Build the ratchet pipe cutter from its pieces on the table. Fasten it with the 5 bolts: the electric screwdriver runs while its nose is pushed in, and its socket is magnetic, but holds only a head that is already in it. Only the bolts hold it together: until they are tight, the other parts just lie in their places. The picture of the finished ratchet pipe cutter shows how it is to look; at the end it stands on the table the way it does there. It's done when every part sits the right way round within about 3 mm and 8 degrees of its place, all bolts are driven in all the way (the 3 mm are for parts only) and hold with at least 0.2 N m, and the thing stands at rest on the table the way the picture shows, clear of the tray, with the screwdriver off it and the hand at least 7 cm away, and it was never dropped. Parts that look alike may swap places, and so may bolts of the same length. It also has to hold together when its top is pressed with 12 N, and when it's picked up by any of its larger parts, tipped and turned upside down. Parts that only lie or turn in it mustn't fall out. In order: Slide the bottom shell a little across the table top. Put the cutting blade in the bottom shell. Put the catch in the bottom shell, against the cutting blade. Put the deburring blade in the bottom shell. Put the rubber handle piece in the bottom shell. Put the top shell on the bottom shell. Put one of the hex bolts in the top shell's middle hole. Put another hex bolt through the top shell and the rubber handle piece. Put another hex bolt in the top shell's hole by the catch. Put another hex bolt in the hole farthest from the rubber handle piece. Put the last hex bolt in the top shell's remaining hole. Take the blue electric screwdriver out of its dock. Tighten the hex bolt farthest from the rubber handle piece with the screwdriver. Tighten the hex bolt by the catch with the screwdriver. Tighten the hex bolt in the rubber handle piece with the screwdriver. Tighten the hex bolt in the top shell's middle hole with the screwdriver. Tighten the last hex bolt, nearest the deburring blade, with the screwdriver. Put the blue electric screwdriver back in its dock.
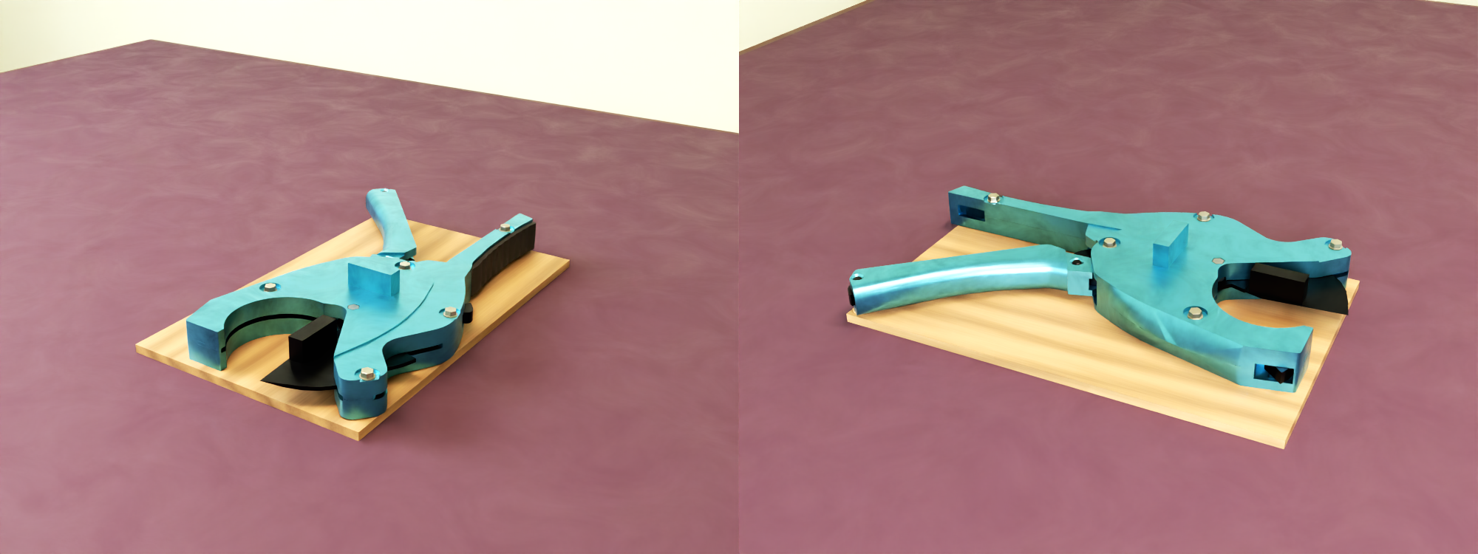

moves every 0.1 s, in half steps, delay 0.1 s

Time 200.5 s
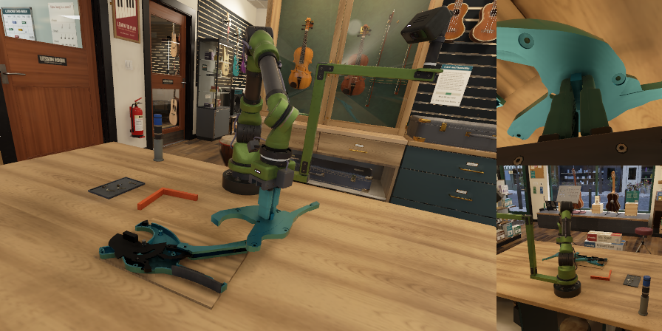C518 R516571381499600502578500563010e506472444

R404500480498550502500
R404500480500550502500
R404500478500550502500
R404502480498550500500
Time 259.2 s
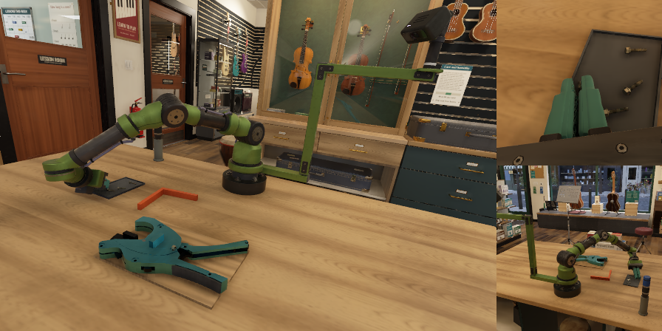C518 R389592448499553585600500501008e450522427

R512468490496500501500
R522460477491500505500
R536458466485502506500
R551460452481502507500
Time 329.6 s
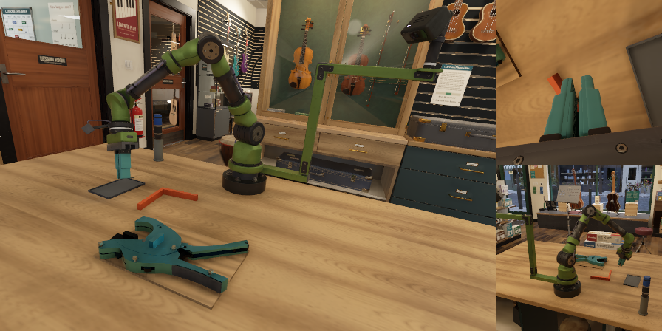C518 R416575425515593465422532553008e472478448

R570474422448460509500
R569480424447462513500
R569484426447464515500
R569488426444466519500
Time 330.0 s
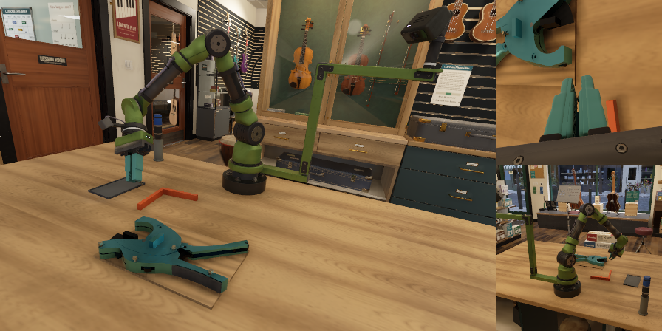C518 R433569407523573435408537509008e475474456

R569494426444470521500
R569502428443474523500
R566510432445476525500
R559520441451482526500
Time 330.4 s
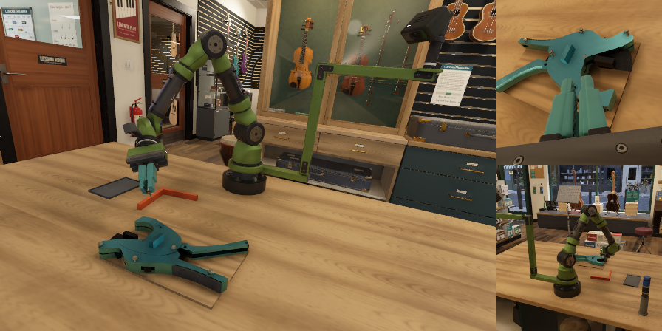C518 R446569393528549417404522481008e472475456

R549528451458486523500
R534532467471490515500
R519530481482494509500
R510520491
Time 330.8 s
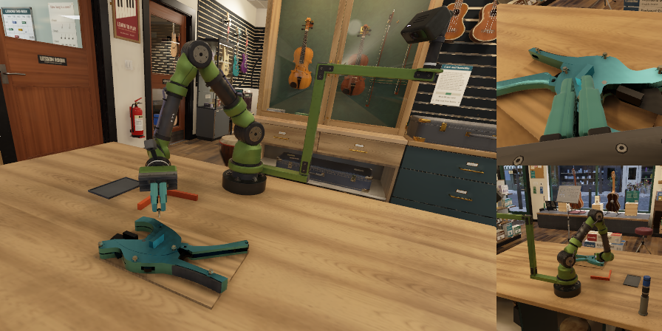C518 R455575384530530409405502469008e462484450

R502514498
R500506500
hold
hold
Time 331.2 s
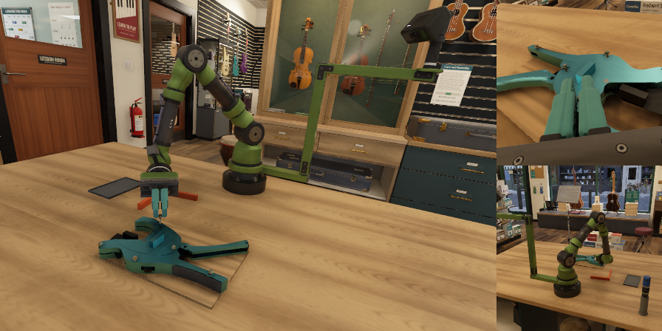C518 R456577383530529409405500468008e459487449

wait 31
R500504500
R500508498
R500510498
R500510498
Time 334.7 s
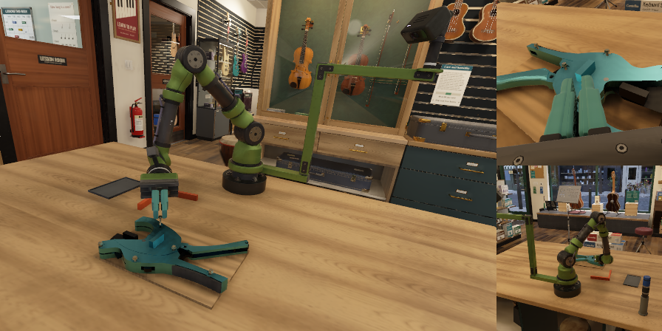C518 R456578383530529409405500468008e458488448

R500510500
R500508500
R500506500
R500506500
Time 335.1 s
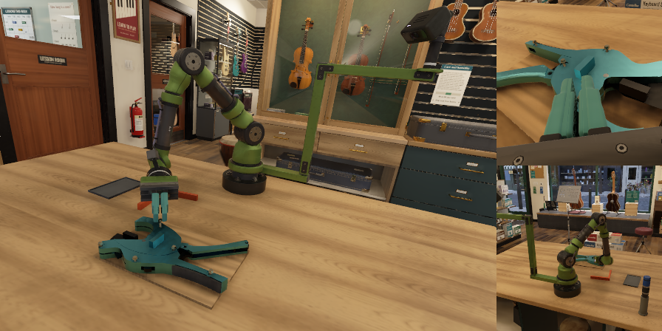C518 R456580383530529409405500468008e457489447

hold
hold
hold
hold
hold
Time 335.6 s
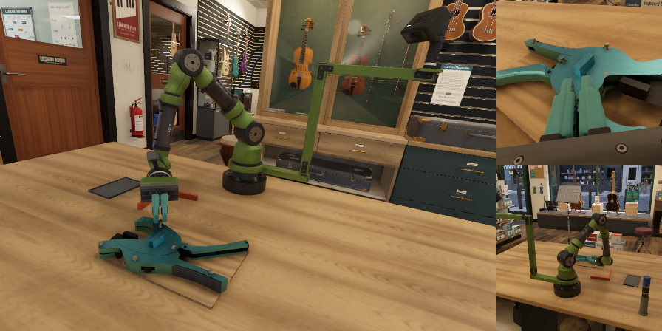C518 R456581383530529409405500468008e457490447

hold
R500500498500500500514
R500500498500500500508
hold
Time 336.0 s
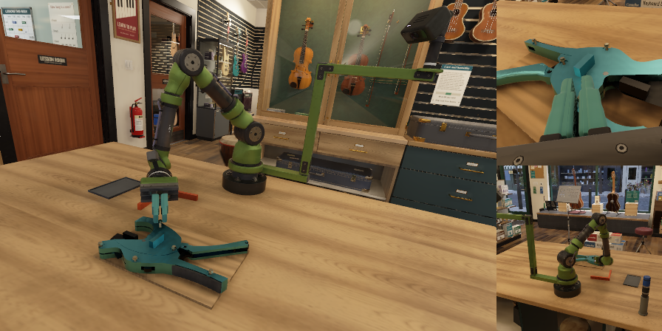C518 R456581383530529409405500468008e457490447

hold
hold
hold
hold
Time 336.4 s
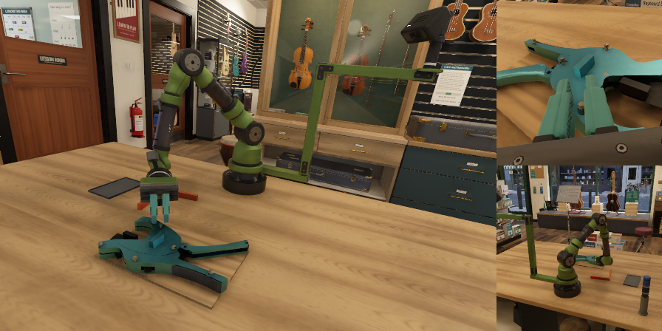C518 R456581383530529409405500468016e457490447

hold
hold
hold
hold
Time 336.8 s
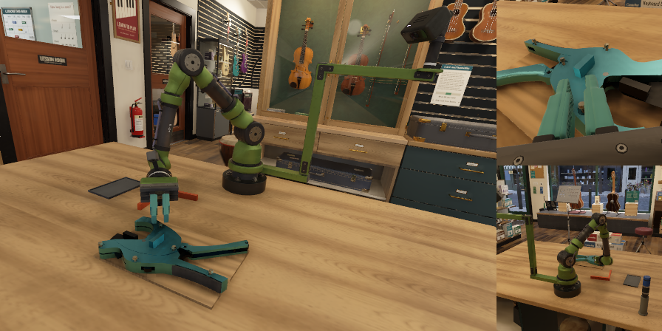C518 R456581383530529409405500468016e457490447

hold
hold
hold
hold
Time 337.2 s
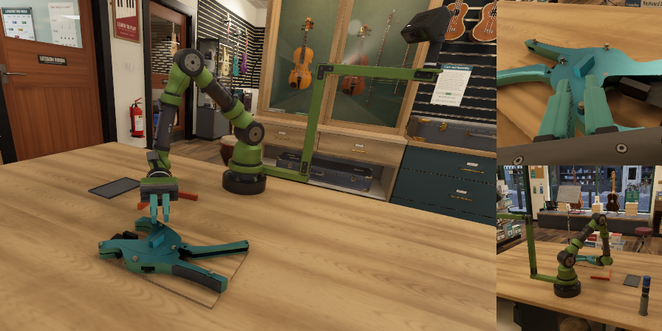C518 R456581383530529409405500468016e457490447

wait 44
R500498500
R500492500
R502484502
R500474510503502496500
R499466520507504493500
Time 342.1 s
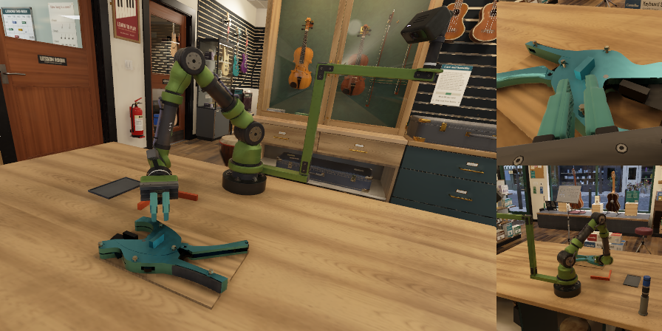C518 R456578383530529409405501468016e459487449

R496460538514508486500
R494460558522510479507
R491462578529516472500
R491466590534518467512
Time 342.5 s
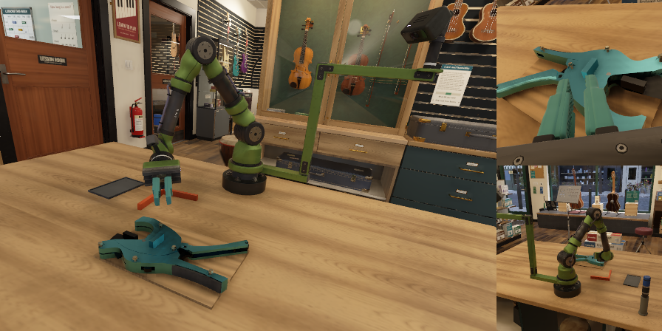C518 R455570393528537411404515476016e469476457

R492468596536522466500
R492470598538524466506
R489474600538526466500
R485476599538528466504
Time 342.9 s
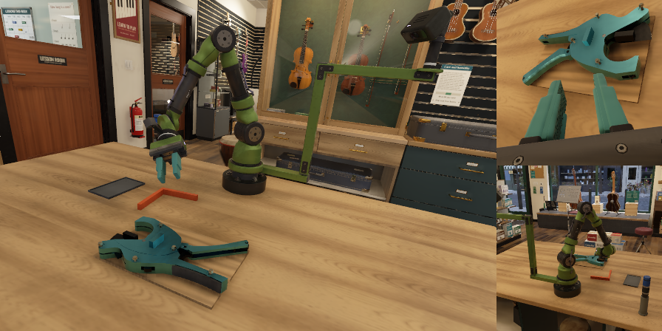C518 R454564411525551418408539496032e480469465

R483476601536530467500
R483476601535532471504
R481476598535534471500
R478478598535536473505
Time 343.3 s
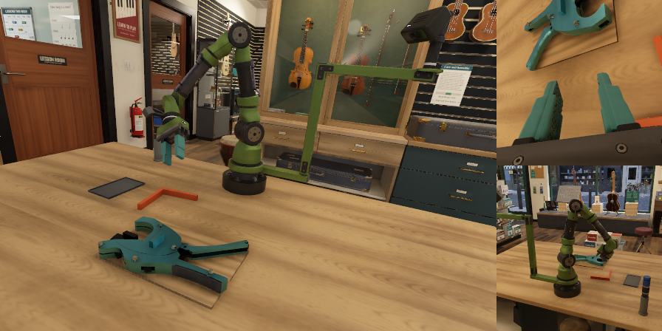C518 R450559432521566428422556528040e493465474

R474478597535538475500
R472476597535540475504
R470476596534540477500
R468478596534542479504
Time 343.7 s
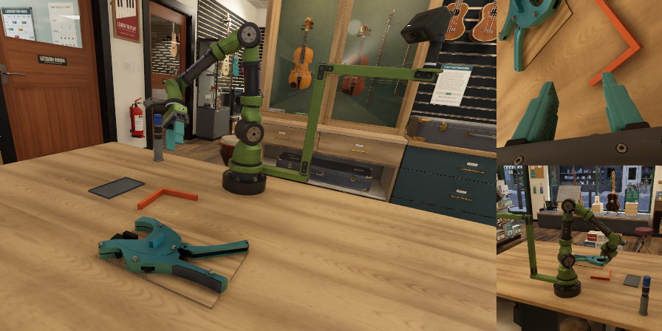C518 R445554453516579441446557561049e500464479

R464478595531544483500
R462478595531544485500
R462480593531546485500
R460482591529546487505
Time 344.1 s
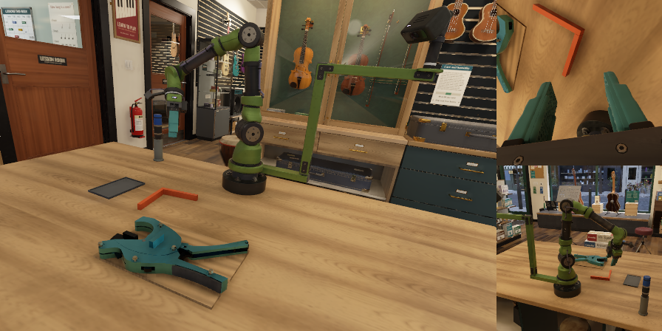C518 R437548476510590458481543588053e499464480

R456482592528548490500
R456482592528548492500
R452482591527550494500
R448482591527550498500
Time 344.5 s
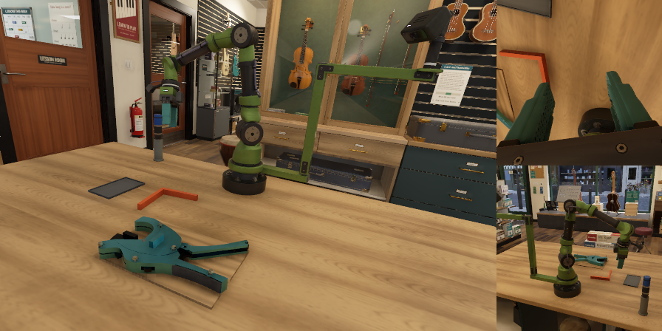C518 R429545493505596472513527595058e494465479

R447484588526550500500
R449486589526550502500e444516483
R447488588524550504500
R445488586521550506500e431526478
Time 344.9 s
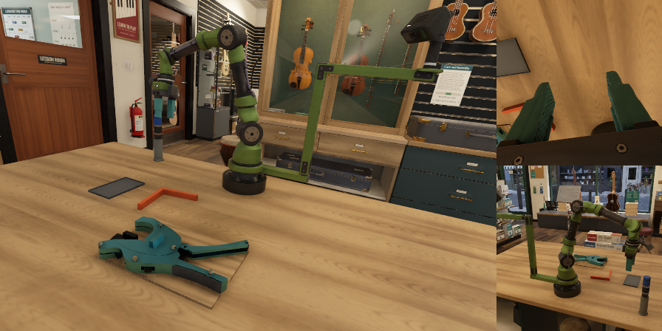C518 R417541514498600492552508585058e480468476

R452492579521546508500
R459496564517538507500e441530480
R470498548513526506500
R479498529507516505500e469518489
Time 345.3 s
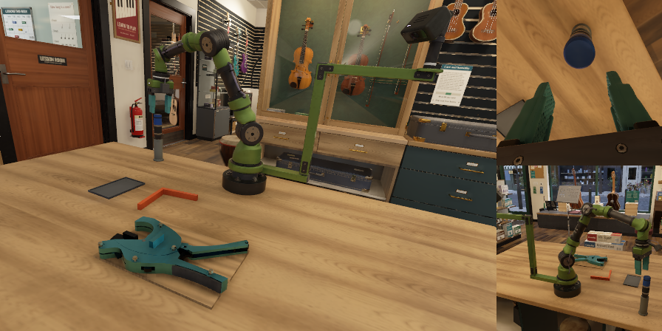C518 R409539529494600505574501567058e470473473

R492498513504508503500
R498500502
hold
hold
